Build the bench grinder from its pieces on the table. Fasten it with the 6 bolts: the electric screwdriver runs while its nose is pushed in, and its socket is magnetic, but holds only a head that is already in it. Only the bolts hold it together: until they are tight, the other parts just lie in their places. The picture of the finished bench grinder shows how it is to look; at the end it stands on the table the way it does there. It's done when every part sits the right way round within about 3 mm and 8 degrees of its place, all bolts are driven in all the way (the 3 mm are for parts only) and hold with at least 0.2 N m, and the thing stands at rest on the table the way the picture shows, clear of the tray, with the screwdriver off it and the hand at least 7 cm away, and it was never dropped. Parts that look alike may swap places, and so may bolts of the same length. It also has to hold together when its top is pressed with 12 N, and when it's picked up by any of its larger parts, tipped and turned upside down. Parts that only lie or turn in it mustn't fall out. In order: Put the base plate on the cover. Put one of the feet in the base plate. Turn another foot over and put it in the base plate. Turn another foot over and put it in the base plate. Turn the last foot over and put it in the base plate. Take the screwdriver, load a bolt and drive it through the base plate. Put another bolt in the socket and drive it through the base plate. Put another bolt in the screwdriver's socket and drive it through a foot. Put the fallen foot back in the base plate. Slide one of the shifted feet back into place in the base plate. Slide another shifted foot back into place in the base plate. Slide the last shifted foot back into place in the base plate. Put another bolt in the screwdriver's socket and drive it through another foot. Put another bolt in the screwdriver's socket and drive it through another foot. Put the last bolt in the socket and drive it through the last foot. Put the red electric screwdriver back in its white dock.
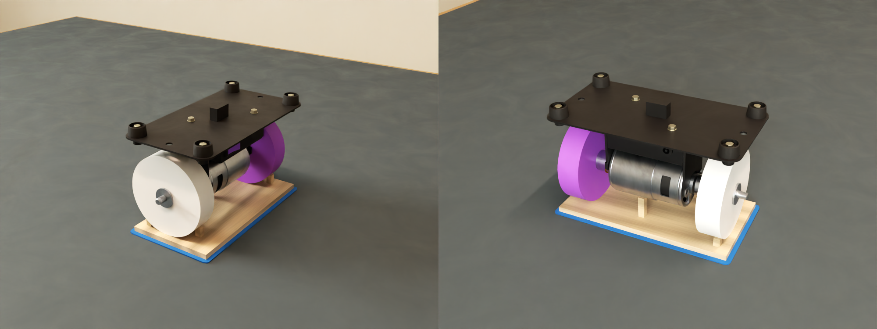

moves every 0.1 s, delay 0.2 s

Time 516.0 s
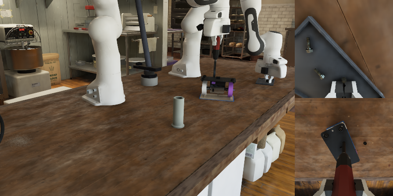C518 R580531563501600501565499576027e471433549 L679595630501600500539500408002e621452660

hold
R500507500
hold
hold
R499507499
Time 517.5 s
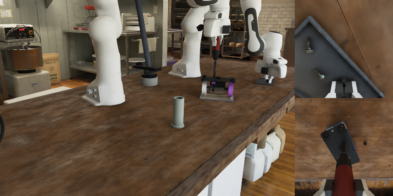C518 R580532563500600501565499576027e471433548 L679595630501600500539500408002e621452660

hold
R499506499
hold
hold
hold
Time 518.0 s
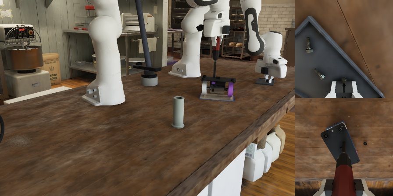C518 R580532563501600501565499576027e471433548 L679595630501600500539500408002e621452660

hold
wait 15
R499503500 L500497500
R499499500 L500491501
R499494500 L499483500500495500500
R499492499 L496476498500486501500
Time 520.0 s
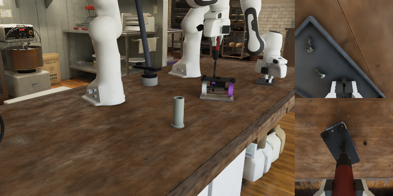C518 R580532563501600501565499576027e471433548 L679594630501600500539500408002e620452660

R500488499 L491474495499479501500
R501484499 L486475492499474502500
R501484500 L482479490499470503500
R501486500 L480482488498469503500
R501490500 L479487488498469504500
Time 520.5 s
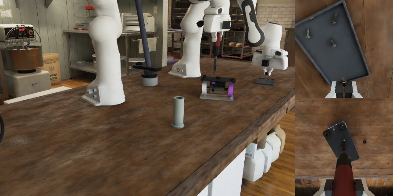C518 R580526562501600501565499576027e469432549 L674582628499600499567500426002e611444662

L479489488497469506500
L480491489497469507500
L481492489497469508500
L480494489498469509500
L481494489498469510500
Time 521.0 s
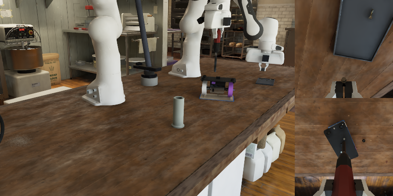C518 R580523562501600501565499576027e468432549 L663576622492599491597505477002e601439663

L482494489497469511500
L482496489497469512500
L481496489498470514500
L481496489498471515500
L482496489498472516500
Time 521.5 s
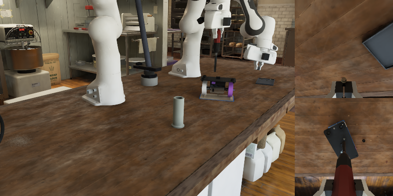C518 R580523562501600501565499576027e468432549 L653573615481596479591525534002e596437664

L482497490498472518500
L483497490498472519500
L483497489499473520500
L482497488500475522500
L482497488500476523500
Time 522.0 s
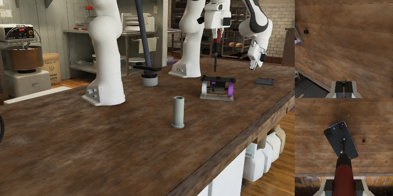C518 R580523562501600501565499576027e468432549 L643571610468587462548550572002e595436665

L482497488500477524500
L482497488500479526500
L482498488500480527500
L482498489501481528500
L482497488501483529500
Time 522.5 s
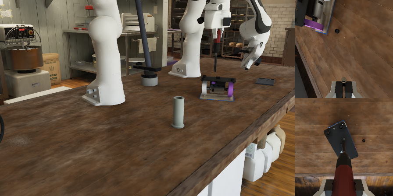C518 R580523562501600501565499576027e468432549 L634569603453569445489557581002e597437664

L482497487501485529500
L481497486502487530500
L480496485502488530500
L480497484501490530500
L480498483501492529500
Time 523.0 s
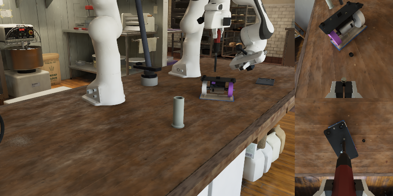C518 R580523562501600501565499576027e468432549 L624568595441543431440533572002e603440662

L481499483501495525500
L484499484500497518500
L487500487500499510500
L490500489
L494499493
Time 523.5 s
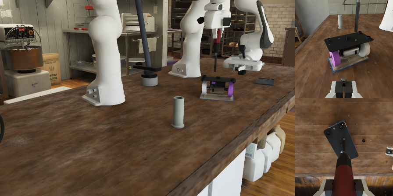C518 R580523562501600501565499576027e468432549 L614567587437518425424501565002e612446657

L497500497
hold
hold
hold
hold
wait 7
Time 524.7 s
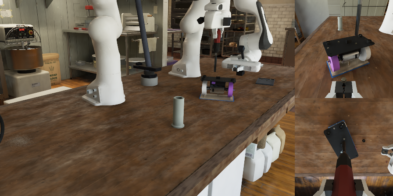C518 R580523562501600501565499576027e468432549 L612567584436517425424500565002e612447656

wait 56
R501499501
R505498503
R511495508500498500500
R519491514500496500500
R526486519500494500500
R531482521500493500500
R535479523500491499500
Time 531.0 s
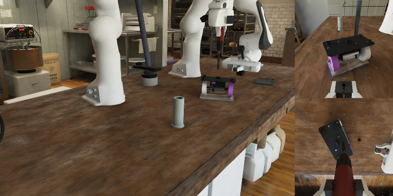C518 R586521567500600500562499578027e472433549 L612567584436517425424500565002e611447656

R536479525500490499500
R537482525500490500500e536515498
R538488525500491500500
R532499521501492500500
R521513514501494499500
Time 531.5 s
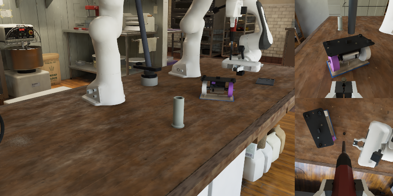C518 R605511579500600500548500588027e488438549 L612567584436517425424500565002e611447656

R510521506
R503519502500499499500
R501511500
hold
hold
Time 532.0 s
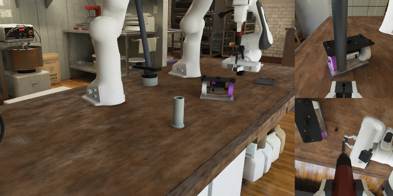C518 R613518584500600501541499591027e499445549 L612567584436517425424501565002e611447656

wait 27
R500500500
R499503500
R498505501
R498506501
R499506502
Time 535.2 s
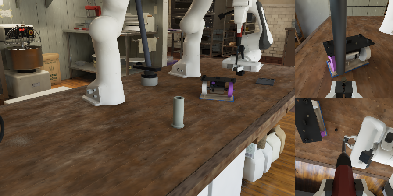C518 R613519584501600501541499591027e500445549 L612567584436517425424500565002e612447656

R499505501
R499504500
R500501500
R501501500
hold
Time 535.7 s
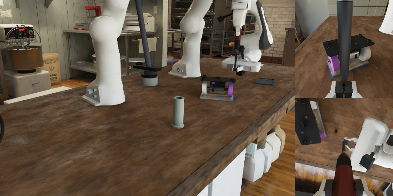C518 R612522585501600501541499591027e500445549 L612567584436517425424500565002e612447656

R500501500
R500500500
hold
R500501500
hold
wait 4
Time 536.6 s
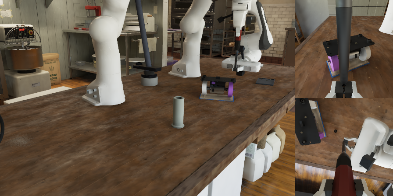C518 R612523585501600501541499591027e500445549 L612567584436517425424500565002e612447656

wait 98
L500499500500500500509
hold
hold
hold
hold
hold
L501501501
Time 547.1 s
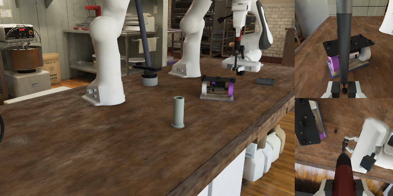C518 R612523585500600501541499591027e500446549 L612566584436517425424501565011e611447656

L503500504
R500498500 L506499508499500499521
R500494500 L509498512497501493500
R498488498 L510498512496503485500
R492478493 L504500506494505477500
R484473486500502500500 L496504499492507471500
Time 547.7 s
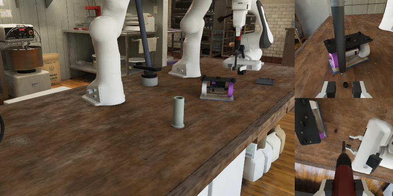C518 R612522585501600501541499591027e500445549 L615566588437520425425508565029e611446657

R474475476500503500500 L493506495491510468500
R465484468500503501500 L494505494491511467500
R461491463500504501500 L494504494492512467500
R460496464500504501500 L494504495493513468500
R460498464500504500500 L495504496494515469500
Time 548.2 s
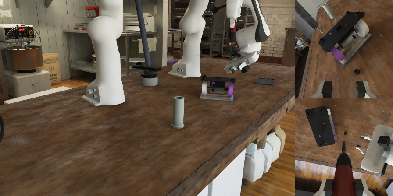C518 R600511573501600501545499589027e486438548 L613568587442541430454554570032e602441658

R460500464499505501500 L495504496495517470500
R461501464499505501500 L495503495496518470500
R461503466500505501500 L496504495496519471500
R462503466500505500500 L495504496496520472500
R463504466500505501500 L495505496497521472500
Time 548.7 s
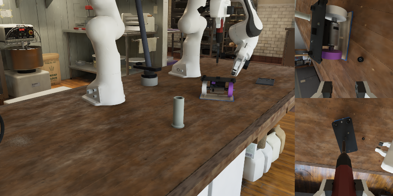C518 R578512555501600501552499585027e464431550 L610570585452564440513573568032e593437658

R462504465499505501500 L494505496498522473500
R460504464499505501500 L495505496499524474500
R460502465499504500500 L496505496500525475500
R460501465500504500500 L496505496501525476500
R460500465500504501500 L495506497502526477500
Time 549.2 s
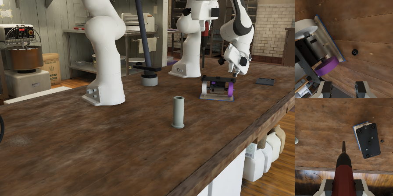C518 R558514536501600501560499580027e444431553 L608573583466582454571554545032e587437657

R460500466500504501500 L495507496503527478500
R463499470499503501500 L495508496504528480500
R468498474499503500500 L495508496504528481500
R478498481 L496509496505526483500
R487499488500501501500 L497511497505523486500
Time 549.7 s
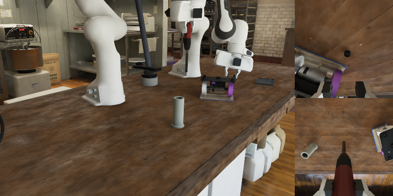C518 R537514519501600501564499577027e428436558 L606576581483594471598518501032e585438652

L499513497504515491500
L499515498502508495500
R500499500 L499517497
L499519497
L499518497
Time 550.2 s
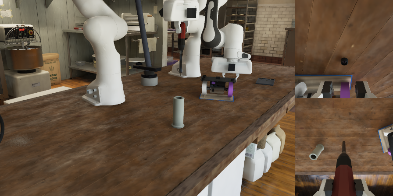C518 R532514515500600500566499576027e424438560 L605583579494598481596500471032e585441645

L500514497
L500507499
hold
hold
hold
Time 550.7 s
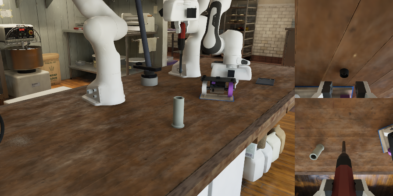C518 R532514515500600500566499576027e424438560 L605589578494598480596500472032e590446638

hold
hold
hold
hold
hold
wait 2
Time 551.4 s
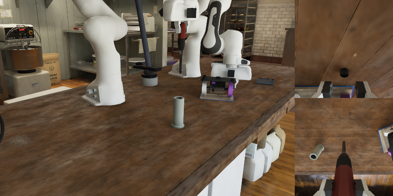C518 R532514515500600500566499576027e424438560 L605589578494598480596500472032e590446639

hold
hold
hold
hold
hold
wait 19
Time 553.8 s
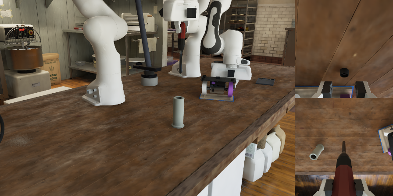C518 R532514515500600500566499576027e424438560 L605589578494598480596500472032e590446639

hold
hold
hold
hold
hold
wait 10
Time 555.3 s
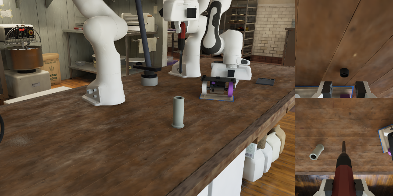C518 R532514515500600500566499576027e424438560 L605589578494598480596500472032e590446639

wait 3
L500502499
L501506498
L501509497
L500511497
L499510497
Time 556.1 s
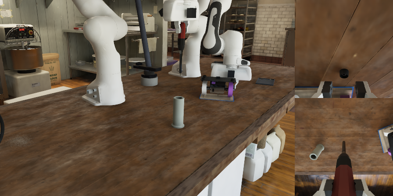C518 R532514515500600500566499576027e424438560 L605590578494598480596500472032e591447638

L499508499
L500504499
hold
hold
hold
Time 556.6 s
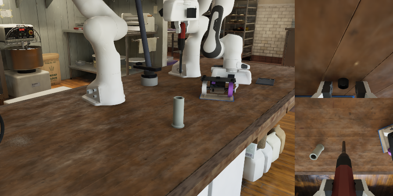C518 R532514515500600500566499576027e424438560 L605595577494598480596500472032e594451634

L500500500500500500497
hold
L500500500500500500497
hold
L500500500500500500497
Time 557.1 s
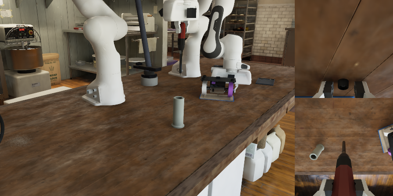C518 R532514515500600500566499576027e424438560 L605595577494598480596500472026e594451634

hold
L500500500500500500497
hold
L500500500500500500497
hold
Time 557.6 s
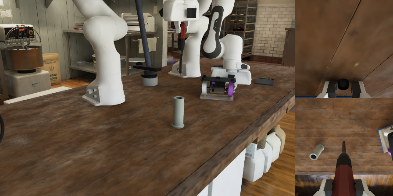C518 R532514515500600500566499576027e424438560 L605595577494598480596500472020e594451634

L500500500500500500497
hold
L500500500500500500497
hold
L500500500500500500497
hold
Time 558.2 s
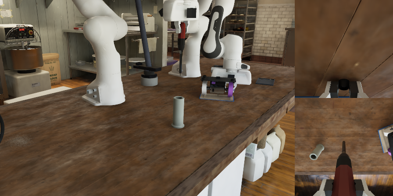C518 R532514515500600500566499576027e424438560 L605595577494598480596500472015e594451634

hold
hold
L500500500500500500497
hold
hold
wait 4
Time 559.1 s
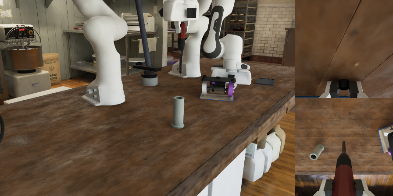C518 R532514515500600500566499576027e424438560 L605595577494598480596500472014e594451634

hold
hold
hold
hold
hold
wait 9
